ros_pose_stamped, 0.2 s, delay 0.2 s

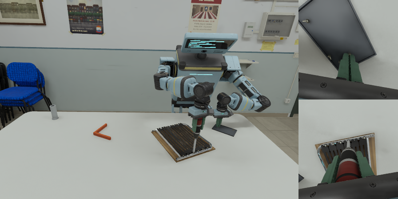R 651 -137 184, 0 0 -100, 43 -90 0, 37. L 337 121 16, 0 -1 -100, 12 -99 1, 2. Base. Camera 1411 -408 654, -92 2 -38, 1 100 2
right_pose: {position: {x: 0.6506, y: -0.1367, z: 0.1844}, orientation: {x: -0.976, y: -0.220, z: 0.001, w: 0.002}}
right_gripper: {position: 0.0369}
left_pose: {position: {x: 0.3374, y: 0.1206, z: 0.0162}, orientation: {x: 0.998, y: 0.061, z: -0.002, w: 0.005}}
left_gripper: {position: 0.0017}
base: {forward: 0.0000, left: 0.0000, turn_left: 0.000}

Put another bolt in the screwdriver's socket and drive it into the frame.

right_pose: {position: {x: 0.6471, y: -0.1362, z: 0.1925}, orientation: {x: -0.976, y: -0.215, z: 0.000, w: 0.006}}
right_gripper: {position: 0.0269}
left_pose: {position: {x: 0.3518, y: 0.1031, z: 0.0347}, orientation: {x: 0.996, y: -0.050, z: 0.019, w: 0.066}}
left_gripper: {position: 0.0000}
base: {forward: 0.0000, left: -0.0002, turn_left: 0.000}
